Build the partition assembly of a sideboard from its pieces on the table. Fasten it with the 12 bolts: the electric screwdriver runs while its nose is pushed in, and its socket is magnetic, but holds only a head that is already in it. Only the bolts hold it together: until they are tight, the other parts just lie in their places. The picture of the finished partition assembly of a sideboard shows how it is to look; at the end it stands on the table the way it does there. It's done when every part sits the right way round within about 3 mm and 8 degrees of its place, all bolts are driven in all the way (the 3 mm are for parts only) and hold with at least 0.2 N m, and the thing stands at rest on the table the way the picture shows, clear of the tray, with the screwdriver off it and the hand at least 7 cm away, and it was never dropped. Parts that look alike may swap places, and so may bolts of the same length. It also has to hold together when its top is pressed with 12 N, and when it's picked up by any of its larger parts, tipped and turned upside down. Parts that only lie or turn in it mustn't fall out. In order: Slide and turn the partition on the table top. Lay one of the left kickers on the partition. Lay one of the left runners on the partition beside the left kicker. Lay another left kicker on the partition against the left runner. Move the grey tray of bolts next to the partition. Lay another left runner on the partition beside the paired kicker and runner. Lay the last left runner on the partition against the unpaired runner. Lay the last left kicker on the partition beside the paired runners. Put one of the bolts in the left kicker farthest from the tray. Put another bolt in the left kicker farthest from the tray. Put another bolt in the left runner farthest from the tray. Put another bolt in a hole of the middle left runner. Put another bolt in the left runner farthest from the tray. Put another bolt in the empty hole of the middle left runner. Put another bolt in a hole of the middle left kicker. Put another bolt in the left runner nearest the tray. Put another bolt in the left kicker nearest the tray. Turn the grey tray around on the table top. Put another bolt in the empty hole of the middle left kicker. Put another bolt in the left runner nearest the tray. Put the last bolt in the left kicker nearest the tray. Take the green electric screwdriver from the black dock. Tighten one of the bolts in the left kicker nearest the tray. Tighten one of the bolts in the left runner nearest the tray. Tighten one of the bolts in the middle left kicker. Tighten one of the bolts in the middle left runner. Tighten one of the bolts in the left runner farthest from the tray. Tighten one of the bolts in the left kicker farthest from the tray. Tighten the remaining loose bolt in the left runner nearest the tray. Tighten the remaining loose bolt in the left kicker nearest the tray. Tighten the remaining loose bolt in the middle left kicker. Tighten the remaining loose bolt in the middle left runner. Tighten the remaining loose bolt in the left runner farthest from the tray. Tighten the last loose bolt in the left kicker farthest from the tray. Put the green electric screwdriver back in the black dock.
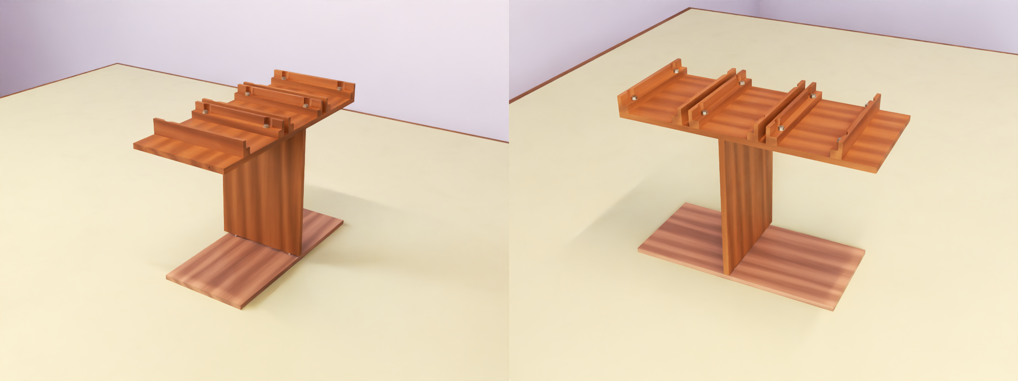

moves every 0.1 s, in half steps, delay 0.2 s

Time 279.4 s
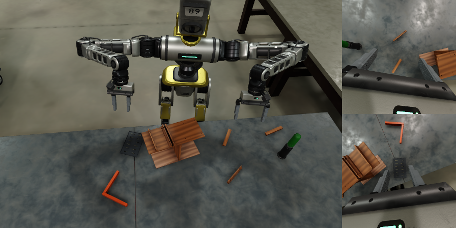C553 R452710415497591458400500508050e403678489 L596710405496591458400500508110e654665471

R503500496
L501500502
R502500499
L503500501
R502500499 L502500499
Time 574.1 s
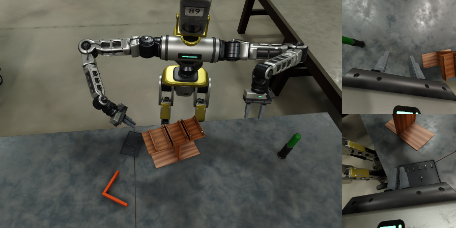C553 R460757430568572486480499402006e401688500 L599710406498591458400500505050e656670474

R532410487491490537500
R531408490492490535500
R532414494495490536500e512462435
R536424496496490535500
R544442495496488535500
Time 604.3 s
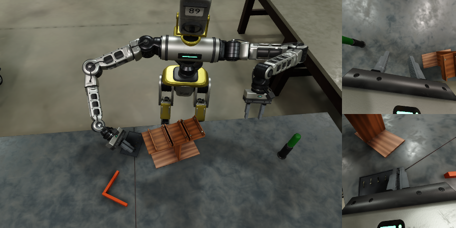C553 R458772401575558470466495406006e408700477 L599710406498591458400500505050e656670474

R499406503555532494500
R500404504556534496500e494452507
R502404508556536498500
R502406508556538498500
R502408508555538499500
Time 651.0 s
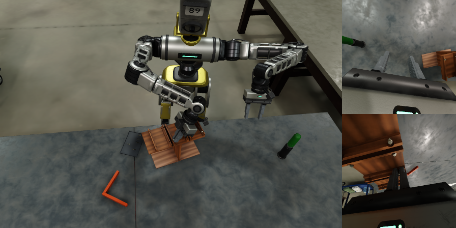C553 R512732391460589478537494407006e470666431 L599710406498591458400500505050e656670474

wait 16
R499502498
hold
R500500500500500500514
R500500500500500500507
hold
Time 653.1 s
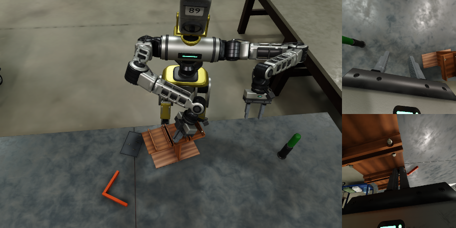C553 R512733390460589478537494407006e470666431 L599710406498591458400500505050e656670474

hold
hold
R500496500
R500490500
R500478500
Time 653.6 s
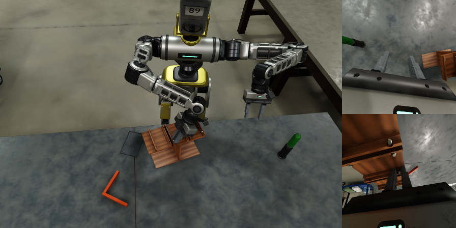C553 R512733390460589478537494407013e470666431 L599710406498591458400500505050e656670474

R499466503e497476508
R488460508499502494500
R469464514498504486500
R449474524496506478500
R435484535496508469513
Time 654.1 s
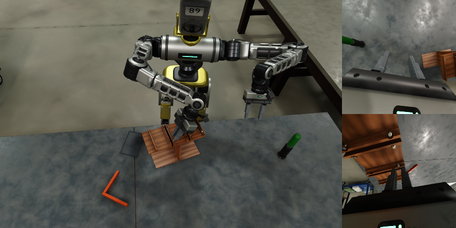C553 R511726391461590478537493407013e468662433 L599710406498591458400500505050e656670474

R425492542496510464500
R417498543496510462500
R414500542497510461500
R414500542499510461500
R413500541501510460500
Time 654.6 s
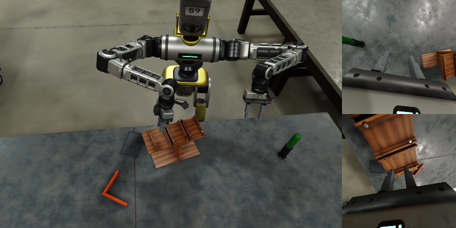C553 R493722401487596476526480406026e435662445 L599710406498591458400500505050e656670474

R415500540504512461500
R418504538504512461500
R422512536504510461500
R441534530506510462500
R465558521508510461500
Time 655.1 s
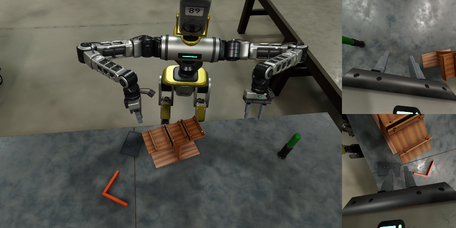C553 R470722412521595476507474404026e407676476 L599710406498591458400500505050e656670474

R486580513508508461500
R502594510508508461500
R507600506511508462500
R506602499513506461500
R503602496512506464500e507518464
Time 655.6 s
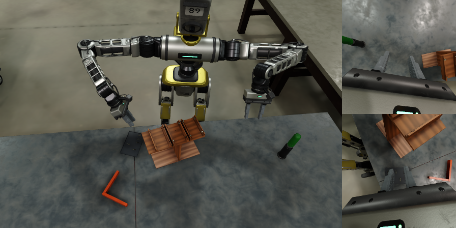C553 R462739418553582479490481402026e402685494 L599710406498591458400500505050e656670474

R501602497511506466500
R500592500509504472500
R501578502507502477500
R503554501504502485500e511526471
R503534501
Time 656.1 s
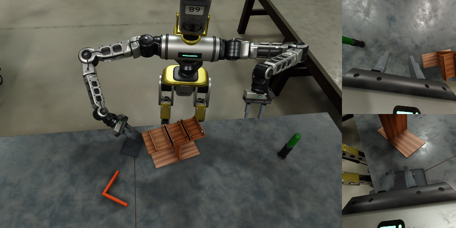C553 R462766417576562483481497402026e404693485 L599710406498591458400500505050e656669474

R502516499
hold
hold
hold
hold
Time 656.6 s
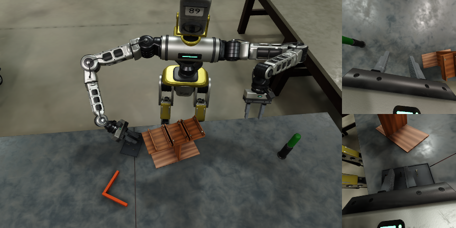C553 R463775418580557484480500402026e406697480 L599710406498591458400500505050e656670474

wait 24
R500502500500500500487
R500506500500502500500
R499510498500504500500
R501514497500506500500
R501516497500508500500
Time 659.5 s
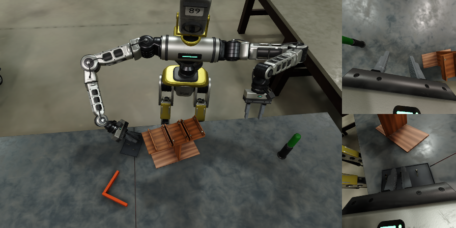C553 R463775418580558483480500402013e406697480 L599710406498591458400500505050e656670474

R500514500
R500512500500502500500
R500508500
R500506500
R500504500
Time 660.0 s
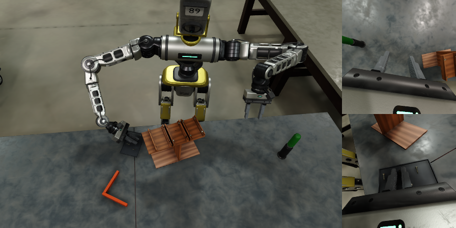C553 R463779417579557480475500403013e406699480 L599710406498591458400500505050e656670474

hold
hold
R498502501500500500487
hold
hold
hold
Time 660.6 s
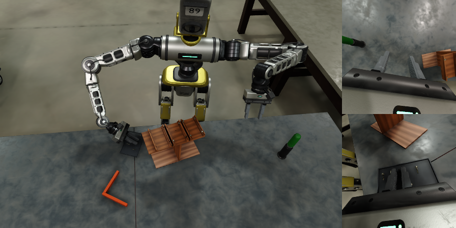C553 R463780417579557479475500403006e406699480 L599710406498591458400500505050e656670474

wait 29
R500500500
R501490502
R503476501504502500500
R505454496513508500500
R507434492526516499500
R511420490541524498500
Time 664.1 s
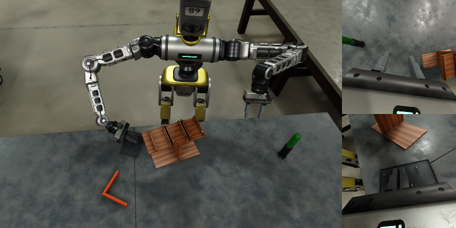C553 R463777418579558480474501403006e406698481 L599710406498591458400500505050e656670474

R515412491554532501500
R518410492561538503500
R519412493563542502500e499460498
R519412493563546503500
R517410490564548505500
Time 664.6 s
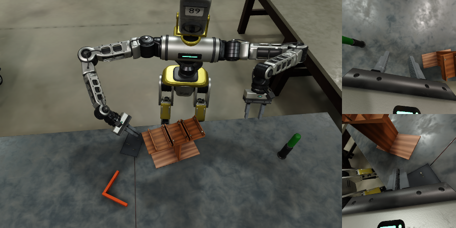C553 R466756415574566485451537421006e404688484 L599710406498591458400500505050e656670474

R517410490562550506500
R521410488562550509500e513452472
R527418483560552510500
R534426473559554512500
R546450465557556513500
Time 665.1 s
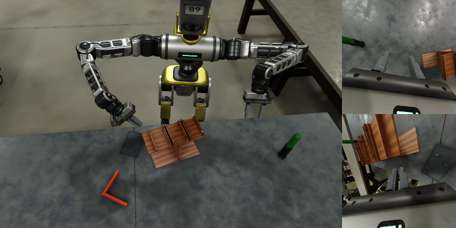C553 R471731412565575495425564481006e405677480 L599710406498591458400500505050e656669474

R556474459553556515500e558440426
R567492449551558516500
R576500440551560518500
R579506441547558520500e592476413
R576508445544558519500
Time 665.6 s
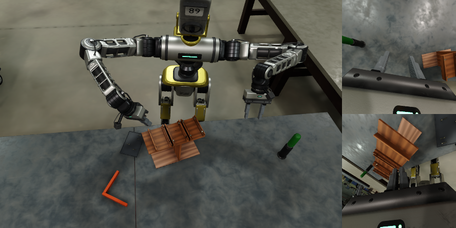C553 R484720402555584505427545552006e419662461 L599710406498591458400500505050e656670474

R562514453537552518500
R545522464529542515500
R525530477518528509500
R510536489510514507500e516524482
R504530498505506502500
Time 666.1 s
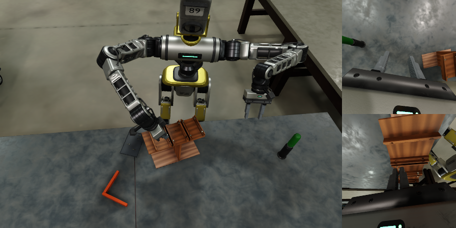C553 R502723388544588514459506591006e443658442 L599710406498591458400500505050e656670474

R501522502e494520496
hold
R500504500
hold
R500500500
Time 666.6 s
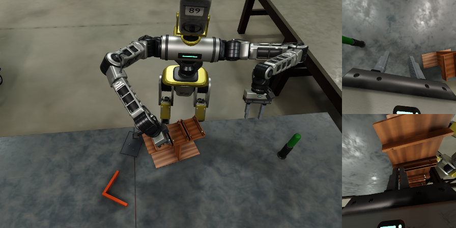C553 R504730387543589516466500594006e445663439 L599710406498591458400500505050e656670474

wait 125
R497502499
R497506499
R498508501
R500506500
R500504500
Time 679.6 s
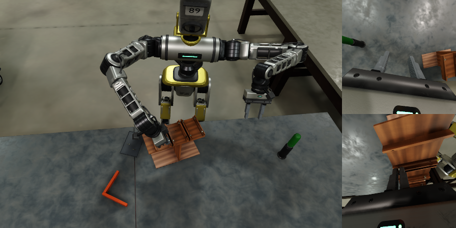C553 R503731387543589516465500594006e445664439 L599710406498591458400500505050e656670474

R500504500
R500504500
R500504500
hold
hold
hold
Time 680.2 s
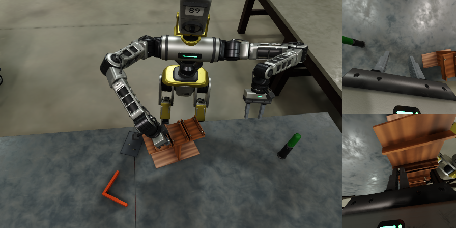C553 R503731387544589516465500594006e444664439 L599710406498591458400500505050e656670474

hold
hold
hold
hold
hold
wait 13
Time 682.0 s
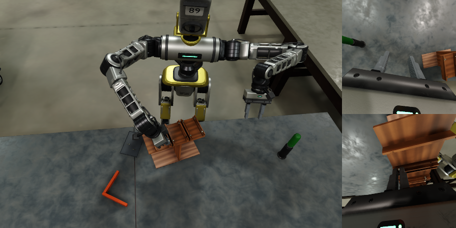C553 R503731387544589516465501594006e444664439 L599710406498591458400500505050e656670474

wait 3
R500500500
R500498500
R498498501
hold
R497502499
hold
R500504500
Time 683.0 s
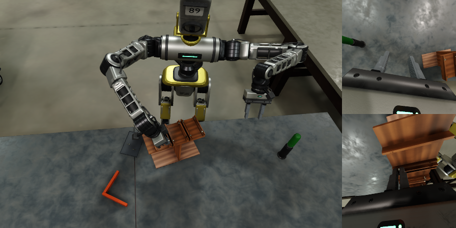C553 R503731387543589516465500594006e444664439 L599710406498591458400500505050e656670474

hold
hold
hold
hold
hold
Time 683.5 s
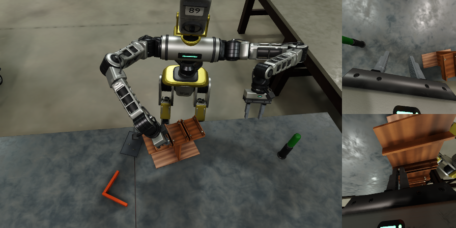C553 R503731387544589516465501594006e444664439 L599710406498591458400500505050e656670474

hold
hold
hold
hold
hold
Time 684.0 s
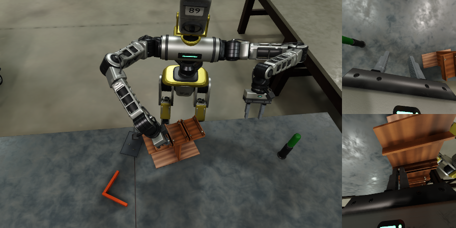C553 R503731387544589516465500594006e444664439 L599710406498591458400500505050e656670474

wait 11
R500502500
R501498502
R503498501
hold
R504500498
R502504499
hold
R500504500
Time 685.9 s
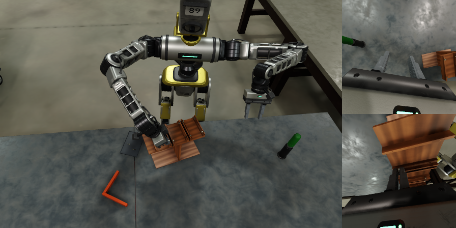C553 R503731387543589516465500594006e445664439 L599710406498591458400500505050e656670474

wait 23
R498502501
R498498501
hold
R499500498
R500504500
hold
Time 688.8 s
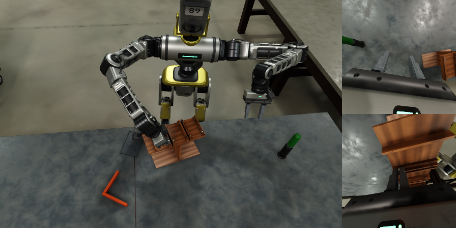C553 R503731387543589516465500594006e444664439 L599710406498591458400500505050e656670474

hold
hold
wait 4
R500502500
hold
R497502499
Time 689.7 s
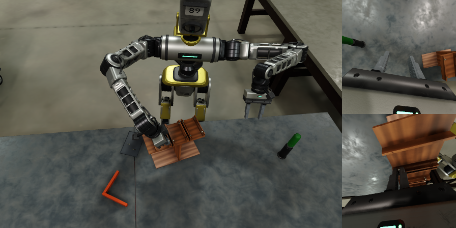C553 R503732387543589516465500594006e444664439 L599710406498591458400500505050e656670474

hold
hold
R500500500
hold
hold
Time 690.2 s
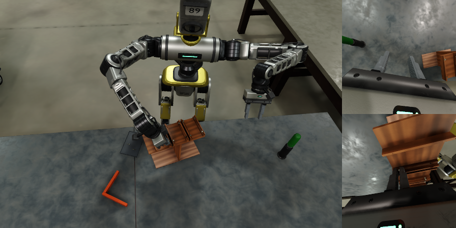C553 R503732387543589516465500594006e444664439 L599710406498591458400500505050e656670474

hold
hold
hold
hold
hold
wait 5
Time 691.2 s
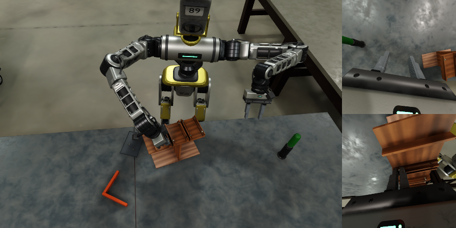C553 R503732387543589516465500594006e444664439 L599710406498591458400500505050e656670474

hold
hold
hold
hold
R500502500
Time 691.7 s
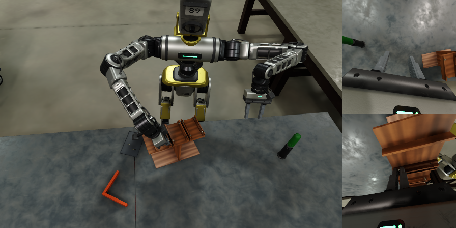C553 R503732387543589516465500594006e444664439 L599710406498591458400500505050e656670474

hold
hold
R500500500498500501514
R500500500498500501507
hold
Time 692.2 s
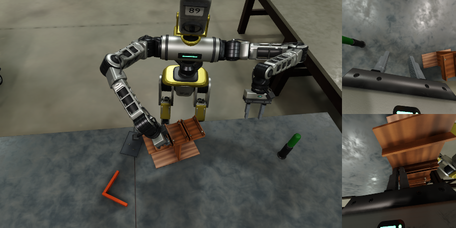C553 R503732387543589516465500594006e444665439 L599710406498591458400500505050e656670474

hold
hold
R500498500
R500492500
R500480500
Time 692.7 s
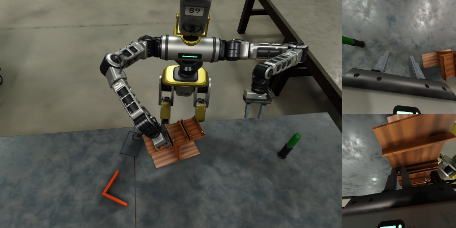C553 R503732387543589515465501594013e444664439 L599710406498591458400500505050e656670474

R498466501499498498500
R490458507493488494500
R478458519485478492500
R461468536474464486500
R447480547465450481500
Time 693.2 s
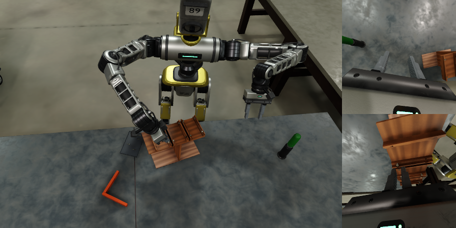C553 R502725388544588514460505591013e442662441 L599710406498591458400500505050e656670474

R438488556458440480500
R434492562452438478513
R432500563450438479500
R432510558449440482500
R441524549448440482500
